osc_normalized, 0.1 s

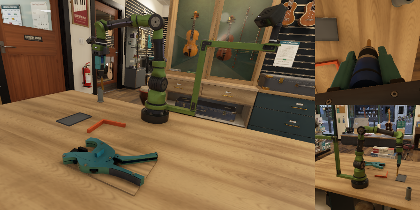R 65 -352 271, -2 -8 -100, -99 -15 3, 37. Camera 854 318 388, -89 -32 -31, -37 93 9

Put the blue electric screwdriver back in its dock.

[-0.111, -0.090, 0.004, -0.014, -0.001, -0.149, 0.98]
